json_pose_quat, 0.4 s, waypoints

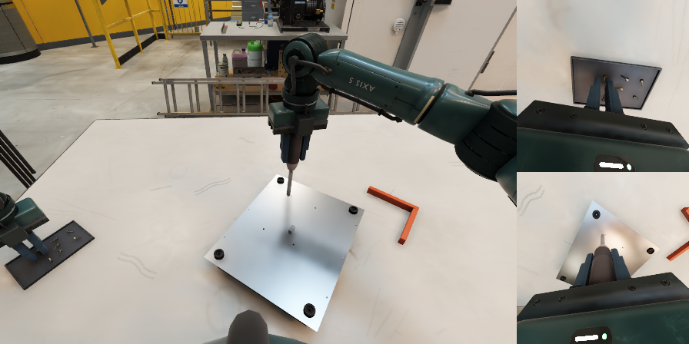R 545 -96 183, 0 0 -100, 18 -98 0, 30. L 422 484 20, 0 0 -100, 76 -65 0, 10. Base. Camera 113 -3 505, 76 -3 -65, -3 -100 0
{"right": {"position": [0.545, -0.096, 0.183], "rotation": [0.000, -0.996, -0.092, 0.001], "gripper": 0.030}, "left": {"position": [0.422, 0.484, 0.020], "rotation": [0.001, 0.908, 0.420, 0.001], "gripper": 0.010}, "base": [0.000, 0.000, 0.000]}

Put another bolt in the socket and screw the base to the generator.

{"right": {"position": [0.544, -0.096, 0.180], "rotation": [0.007, -0.996, -0.092, 0.003], "gripper": 0.001}, "left": {"position": [0.422, 0.485, 0.014], "rotation": [0.001, 0.907, 0.421, 0.001]}}
